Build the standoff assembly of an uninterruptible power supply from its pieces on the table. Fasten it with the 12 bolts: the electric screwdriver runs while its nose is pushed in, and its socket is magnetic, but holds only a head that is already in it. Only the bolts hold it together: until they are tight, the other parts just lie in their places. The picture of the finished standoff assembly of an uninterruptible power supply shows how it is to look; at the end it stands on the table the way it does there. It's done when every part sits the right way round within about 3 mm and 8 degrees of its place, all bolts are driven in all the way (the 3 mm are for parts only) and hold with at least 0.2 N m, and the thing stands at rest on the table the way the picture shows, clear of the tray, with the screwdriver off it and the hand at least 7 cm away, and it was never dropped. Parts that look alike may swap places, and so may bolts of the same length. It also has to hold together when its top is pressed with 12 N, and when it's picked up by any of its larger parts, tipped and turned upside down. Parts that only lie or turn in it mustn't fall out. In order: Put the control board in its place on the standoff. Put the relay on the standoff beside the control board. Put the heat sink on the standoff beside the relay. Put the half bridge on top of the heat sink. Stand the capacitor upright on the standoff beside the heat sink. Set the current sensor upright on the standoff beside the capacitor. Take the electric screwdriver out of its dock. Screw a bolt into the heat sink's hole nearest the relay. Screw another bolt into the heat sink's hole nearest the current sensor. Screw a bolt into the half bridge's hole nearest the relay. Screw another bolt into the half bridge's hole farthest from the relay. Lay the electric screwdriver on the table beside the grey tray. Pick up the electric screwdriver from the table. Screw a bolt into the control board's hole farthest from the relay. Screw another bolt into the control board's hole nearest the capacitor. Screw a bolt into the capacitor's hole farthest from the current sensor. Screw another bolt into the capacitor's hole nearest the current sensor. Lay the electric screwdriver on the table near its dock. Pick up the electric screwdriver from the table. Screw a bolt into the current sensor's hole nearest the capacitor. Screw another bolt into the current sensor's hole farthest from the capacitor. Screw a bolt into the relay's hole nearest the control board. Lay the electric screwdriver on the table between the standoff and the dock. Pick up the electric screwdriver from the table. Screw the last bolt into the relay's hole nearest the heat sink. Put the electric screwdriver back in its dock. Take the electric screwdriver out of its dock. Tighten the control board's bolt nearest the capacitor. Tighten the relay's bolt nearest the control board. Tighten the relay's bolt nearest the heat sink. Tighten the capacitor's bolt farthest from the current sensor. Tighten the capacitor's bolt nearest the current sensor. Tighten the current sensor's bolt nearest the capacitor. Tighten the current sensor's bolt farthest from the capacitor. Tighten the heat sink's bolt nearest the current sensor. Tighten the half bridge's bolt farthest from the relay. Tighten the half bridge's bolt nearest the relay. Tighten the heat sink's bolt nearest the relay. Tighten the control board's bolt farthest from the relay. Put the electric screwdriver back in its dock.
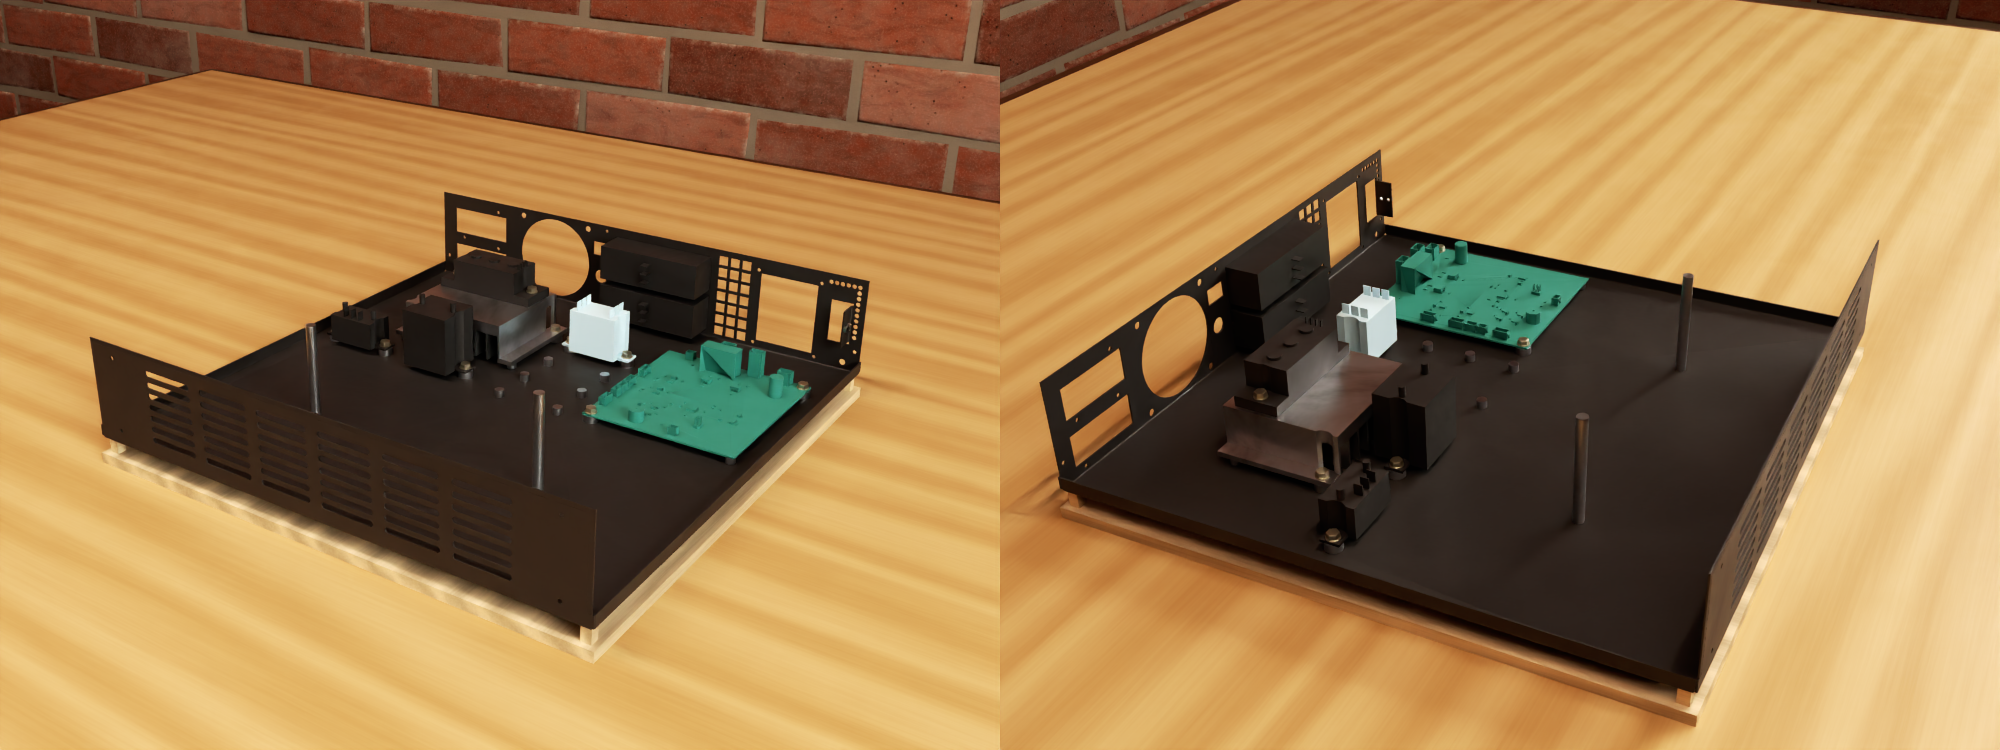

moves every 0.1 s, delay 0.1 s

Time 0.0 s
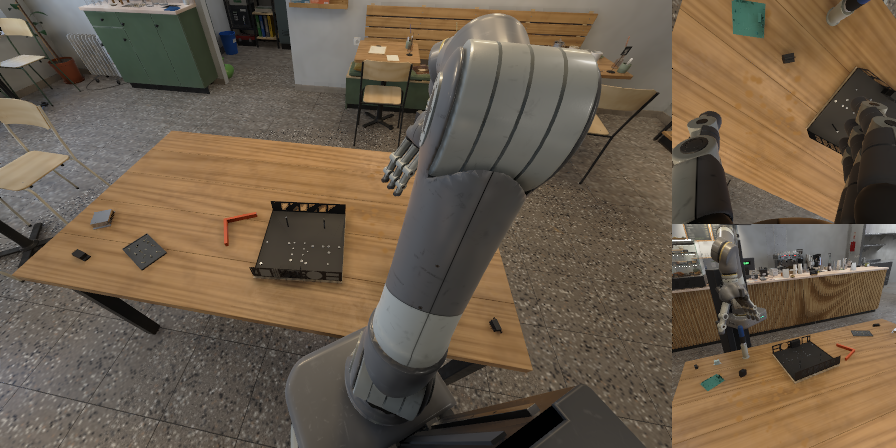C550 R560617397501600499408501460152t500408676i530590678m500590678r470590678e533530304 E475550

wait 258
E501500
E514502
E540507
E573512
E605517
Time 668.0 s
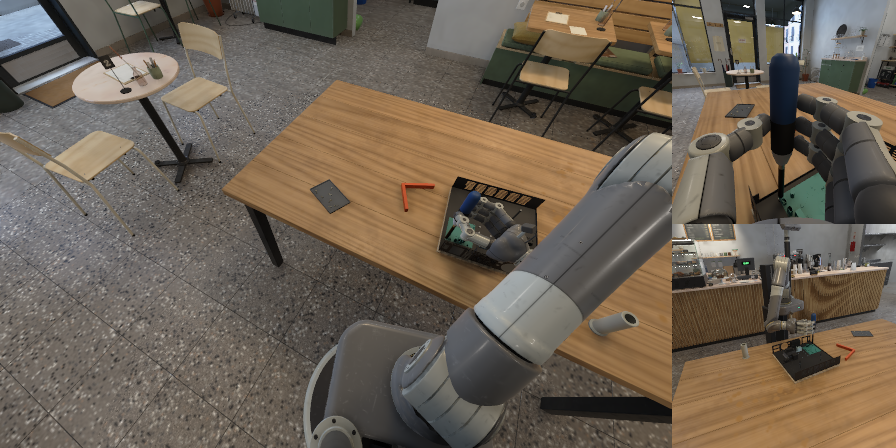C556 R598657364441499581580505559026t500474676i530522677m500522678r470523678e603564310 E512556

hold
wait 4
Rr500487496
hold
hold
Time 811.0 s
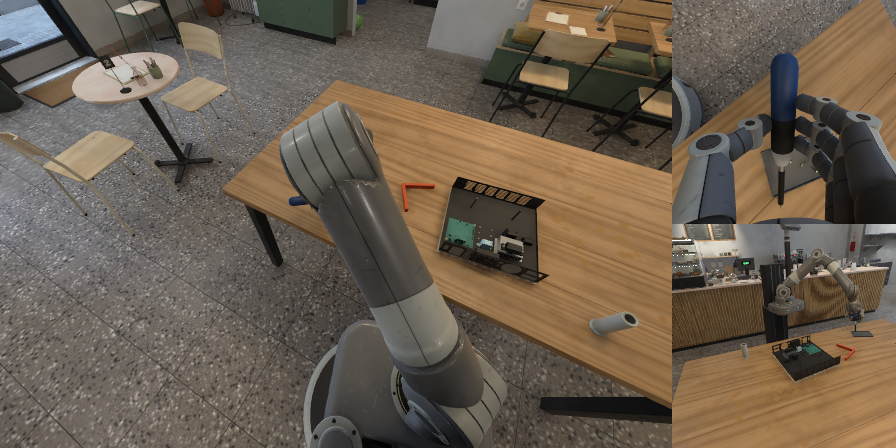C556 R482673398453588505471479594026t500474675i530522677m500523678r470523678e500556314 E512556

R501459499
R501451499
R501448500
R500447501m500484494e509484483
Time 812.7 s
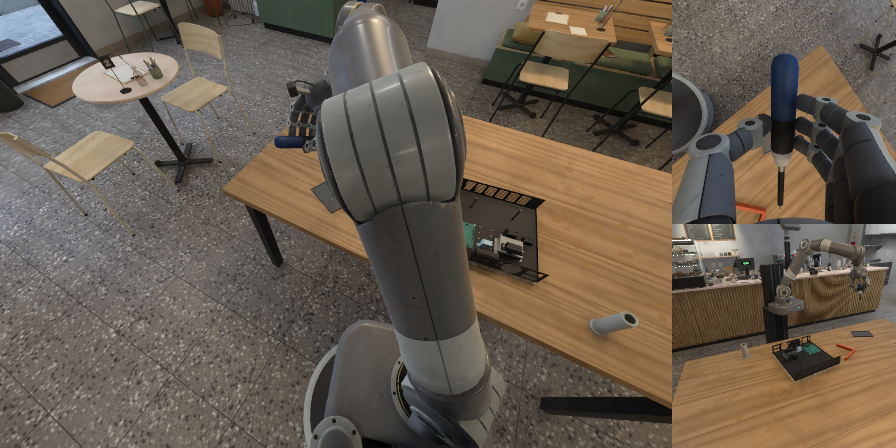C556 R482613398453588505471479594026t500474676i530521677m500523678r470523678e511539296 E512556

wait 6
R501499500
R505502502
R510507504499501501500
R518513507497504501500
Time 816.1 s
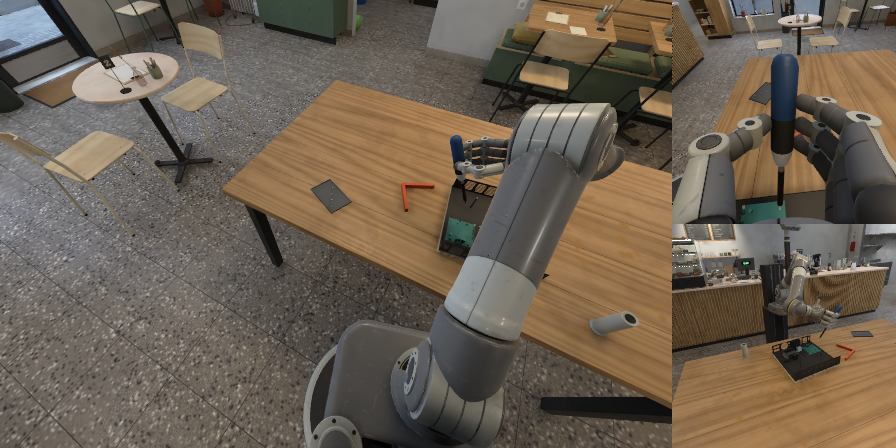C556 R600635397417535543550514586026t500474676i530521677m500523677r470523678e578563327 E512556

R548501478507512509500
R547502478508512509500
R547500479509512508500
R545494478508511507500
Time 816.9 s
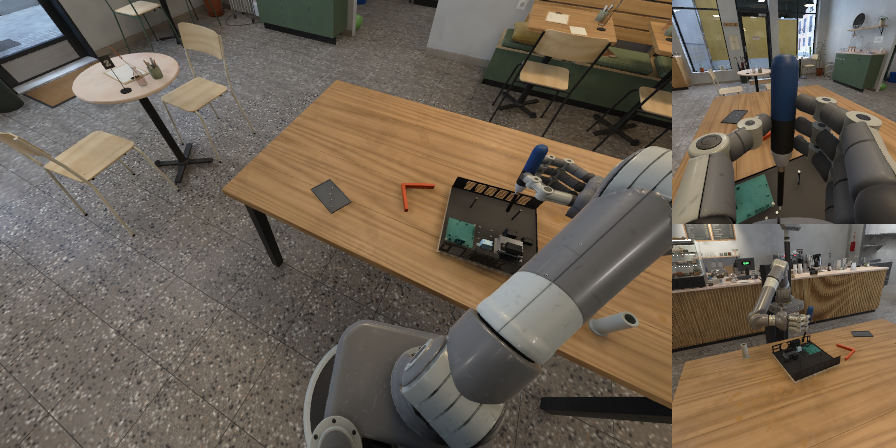C556 R639629377432503573573509567026t500474676i530521677m500523677r470523678e607568309 E512556

R535473473508509504500e517494467
R531477475507508503500
R526480478506507503500m500485494e512497475
R518486485505505502500
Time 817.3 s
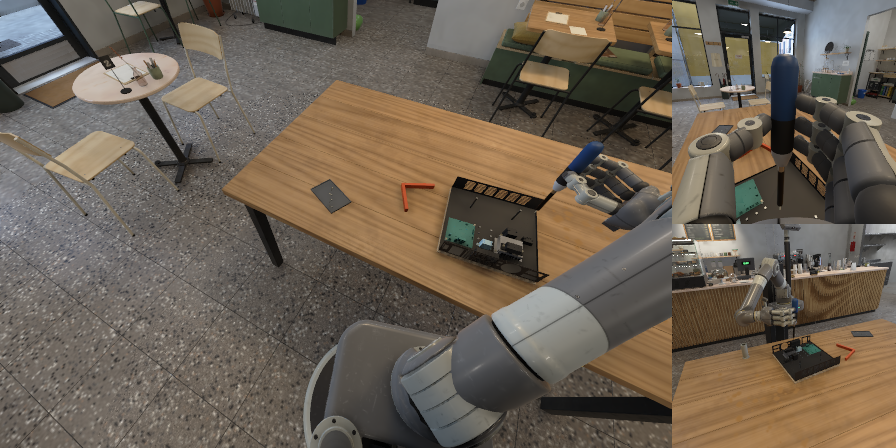C556 R654618366443491582581506558026t500474676i530521677m500523677r470523678e614565295 E512556

R511492490503503501500
R505496496e504500492
hold
R499499500501500500500
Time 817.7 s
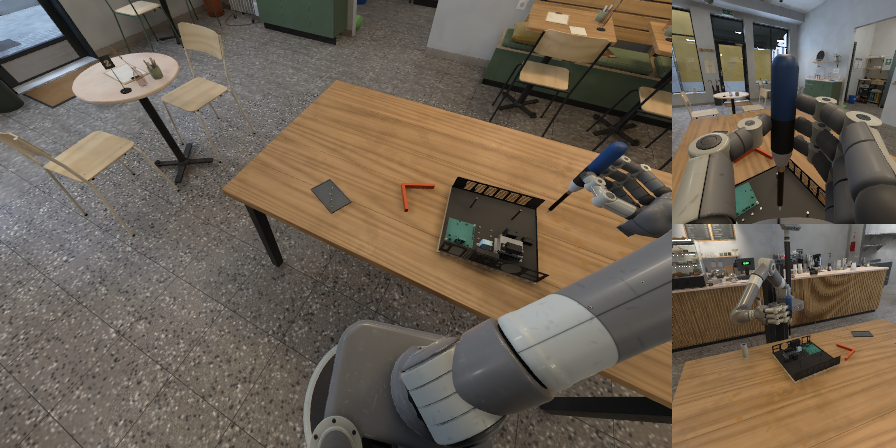C556 R658615362446487583583505555026t500474676i530521677m500523677r470523678e617565288 E512556

R499500500
hold
hold
R500504500
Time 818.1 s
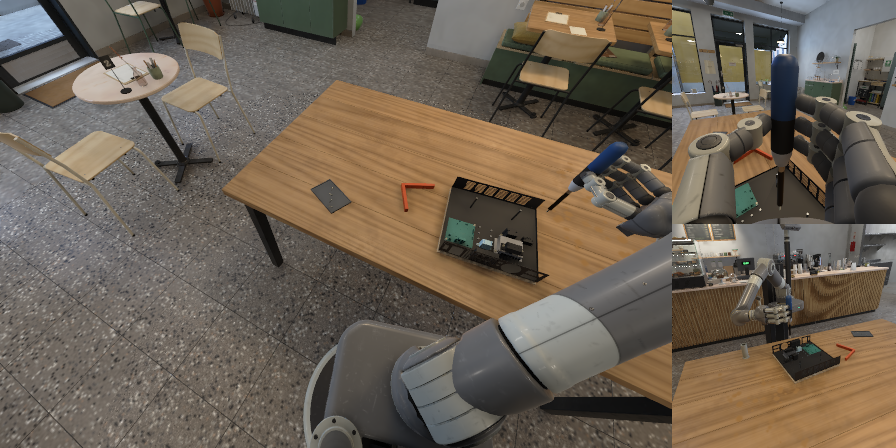C556 R658615362446487583583505555026t500474676i530521677m500523677r470523678e617565288 E512556

R500511500
R500524499
R499538499
R499545499499500501500t500524491
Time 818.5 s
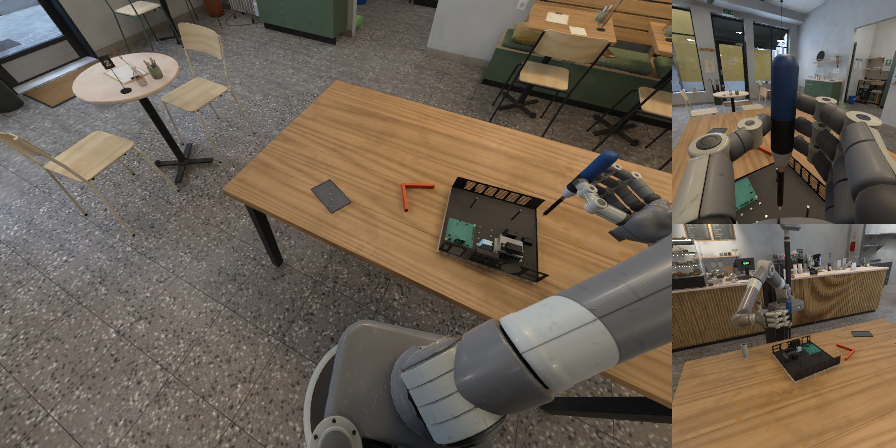C556 R658623362446487583583504555026t500474676i530521677m500523677r470523678e620568288 E512556

R499546499e514527506
R499541499
R499536500
R499529500
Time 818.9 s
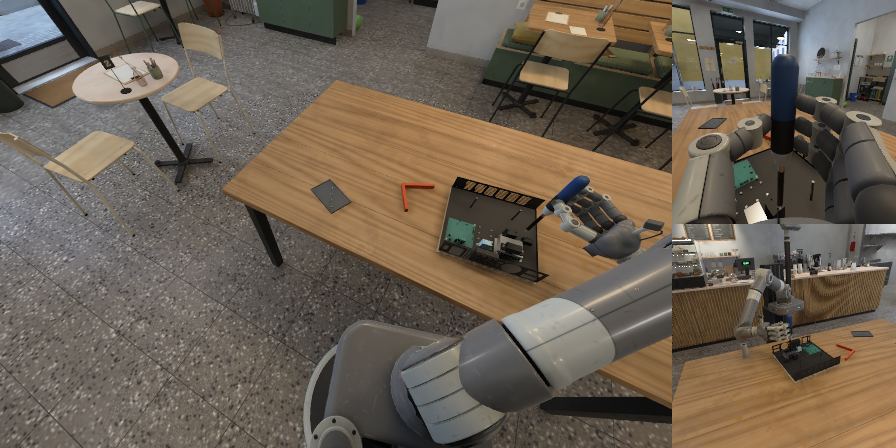C556 R658643362446487583583506555026t500474676i530521677m500523677r470523678e626580290 E512556

R499524501r500488496
R500517501
R500510500
R500504499
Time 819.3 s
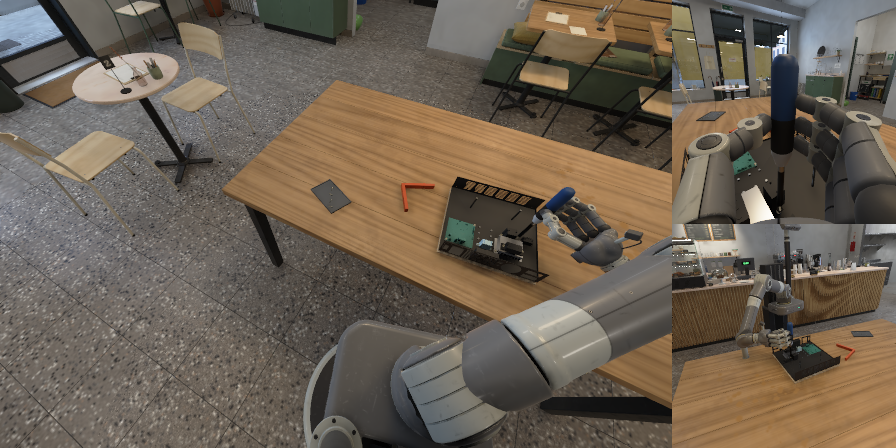C556 R658653362446487583583506555026t500474676i530521677m500523677r470523678e630588290 E512556

hold
hold
hold
hold
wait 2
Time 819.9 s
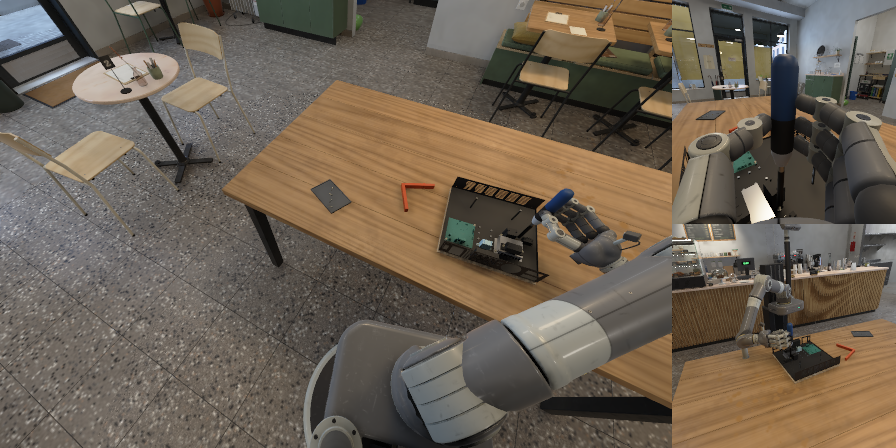C556 R658653362446488583583506555026t500474676i530521677m500523677r470523678e630588290 E512556

hold
hold
hold
hold
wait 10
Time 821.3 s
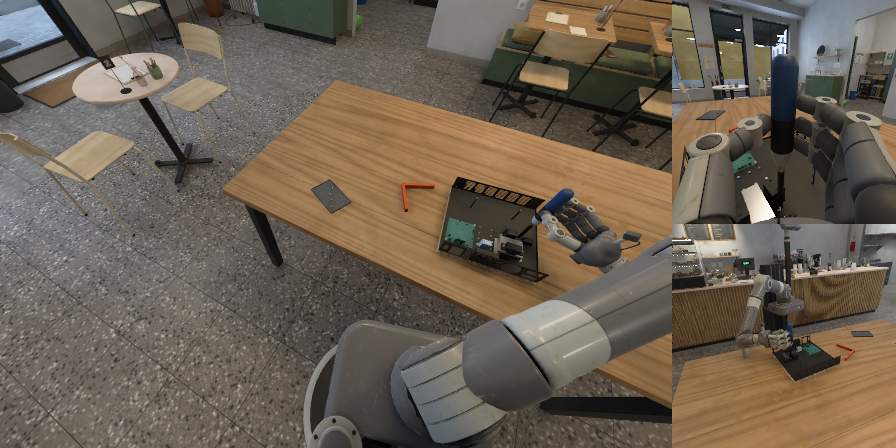C556 R658653362446488583583506555026t500474676i530521677m500523677r470523678e630588290 E512556

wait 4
Rt500524490
hold
hold
Rm500485495
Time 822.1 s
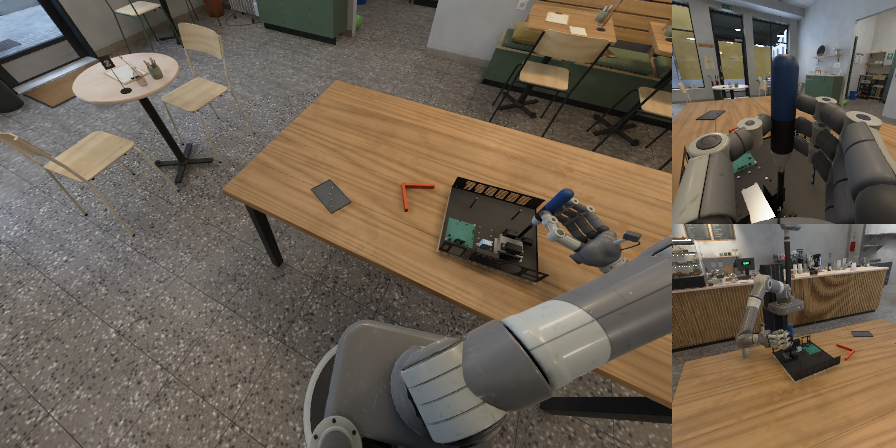C556 R658653362446488583583506555025t500474676i530521677m500523677r470523678e630588290 E512556

hold
hold
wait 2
R500499502
R500500505
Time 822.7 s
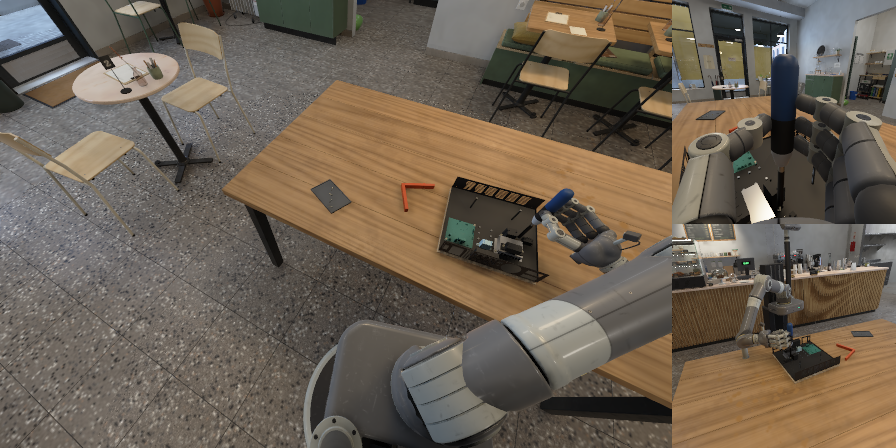C556 R658653362446488583583506555025t500474676i530521677m500523677r470523678e630588290 E512556

R500500507
R500501508
R500502506
R500503503
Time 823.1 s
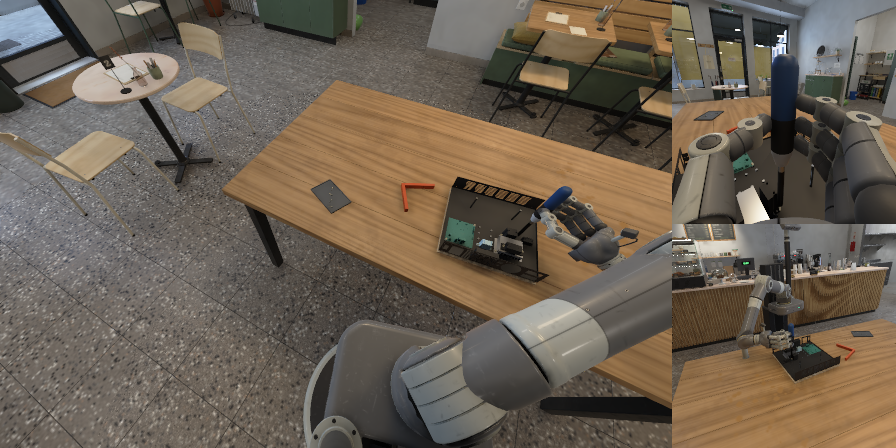C556 R658654365446487583583506555025t500474676i530521677m500523677r470523678e629589292 E512556

R499503500
R499502500
R499501500
hold
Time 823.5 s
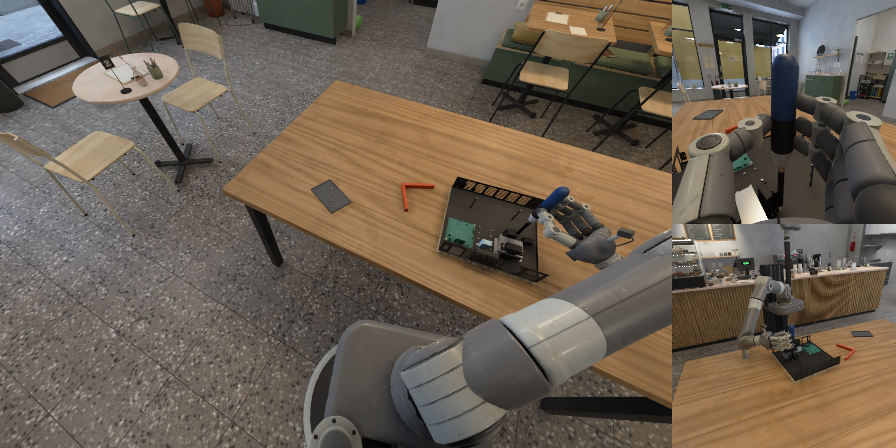C556 R658655365446487583583506555025t500474676i530521677m500523677r470523678e630591292 E512556

R499499498
R499499497
hold
R499499498
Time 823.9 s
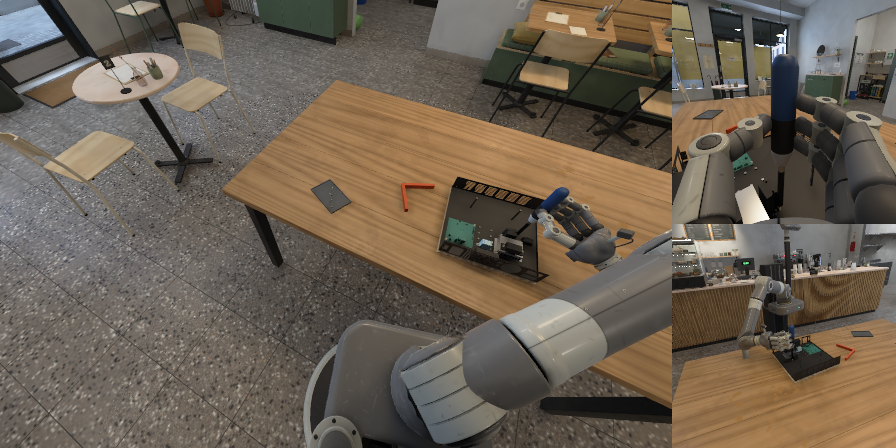C556 R658655365446488583583506555025t500474676i530521677m500523677r470523678e630590292 E512556

hold
hold
hold
R500498500
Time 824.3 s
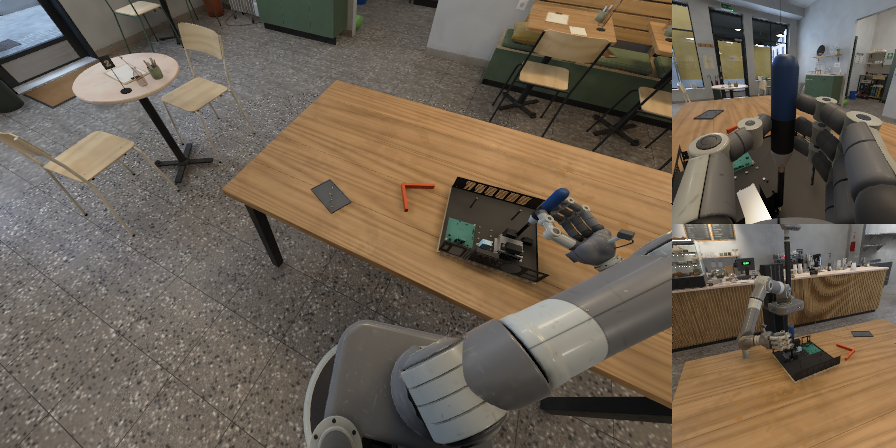C556 R658655364446488583583506555025t500474676i530521677m500523677r470523678e630590292 E512556

R500496501
R500494501
R499493501e497496503
R499493500i500488496
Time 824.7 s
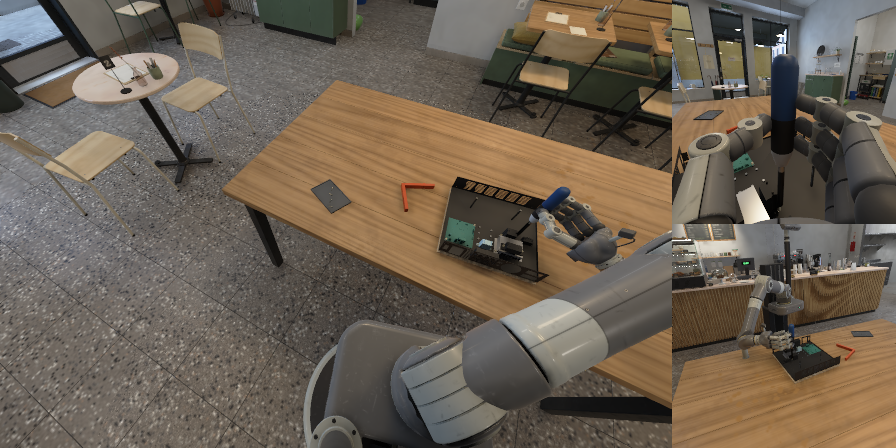C556 R658654365446488583583506555025t500474676i530521677m500523677r470523678e629589292 E512556

R499495500
hold
R500499500
R500499500
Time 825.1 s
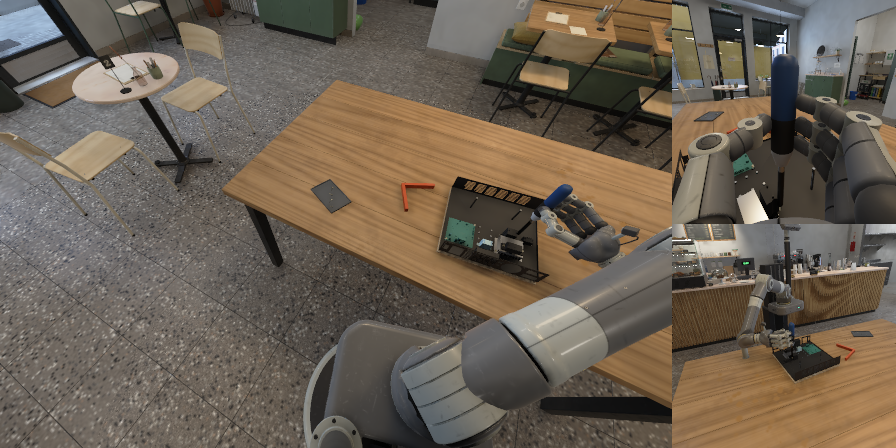C556 R657652365446488583583506555025t500474676i530521677m500523677r470523678e628588292 E512556

hold
hold
hold
hold
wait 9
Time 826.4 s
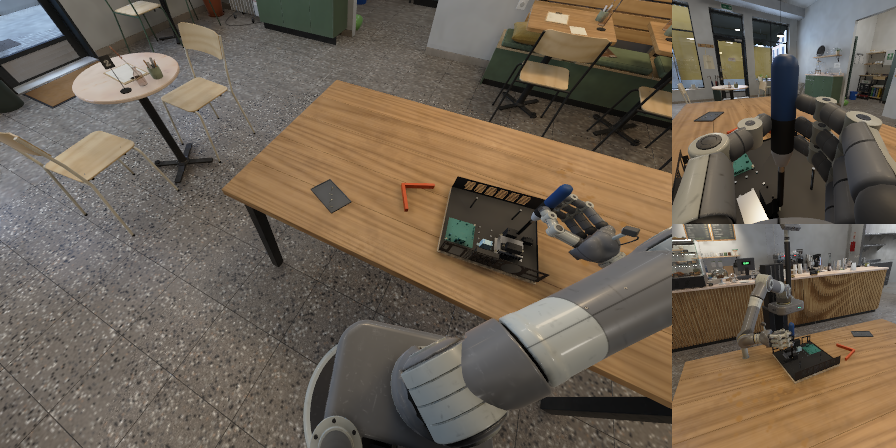C556 R658652365446488583583506555025t500474676i530521677m500523677r470523678e629588292 E512556

hold
hold
hold
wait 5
R500500498
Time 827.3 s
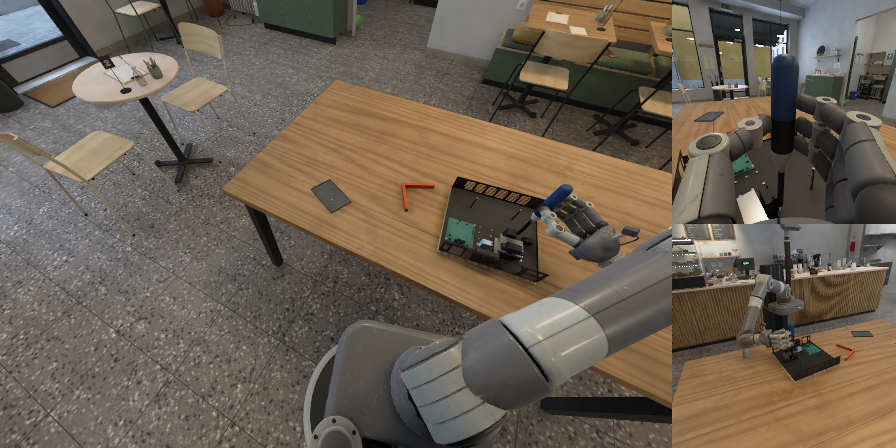C556 R658652365446488583583506555025t500474676i530521677m500523677r470523678e629588292 E512556

R500500496
R500501494
R500501493
R500501494
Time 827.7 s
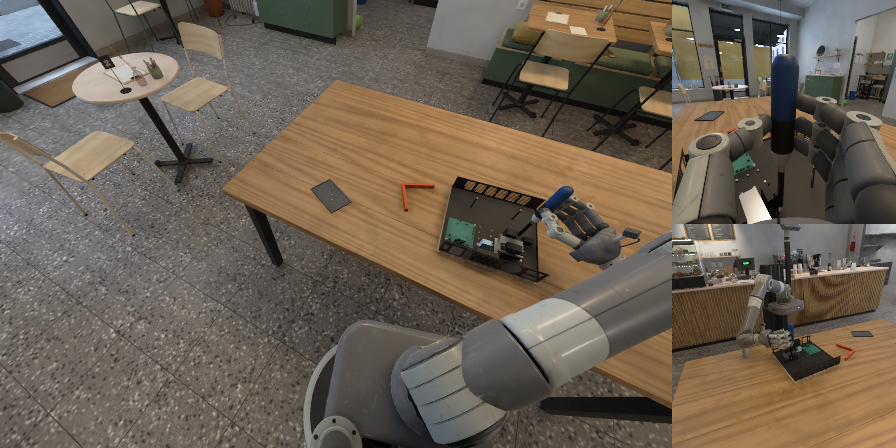C556 R658653363446488583583506555025t500474676i530521677m500523677r470523678e629588291 E512556

R500500496
hold
hold
hold
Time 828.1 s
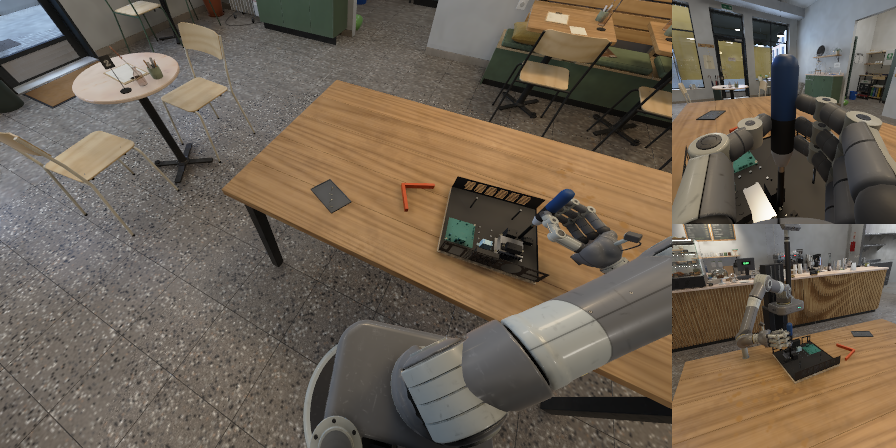C556 R658653361446488583583506555025t500474676i530521677m500523677r470523678e629588290 E512556

hold
hold
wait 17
R499499500501500500500
R498501501502500500500
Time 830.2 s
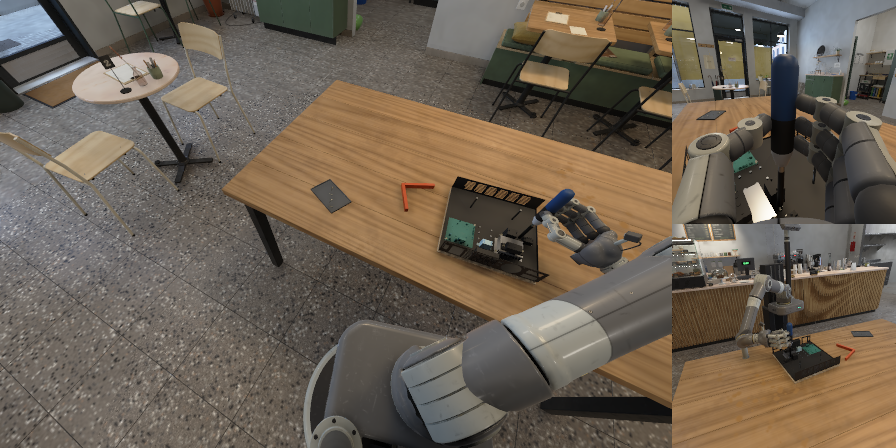C556 R658653361446487583583505555025t500474676i530521677m500523677r470523678e629588290 E512556

R497502501502500500500
R497503501502500500500
R498503500
R499503500
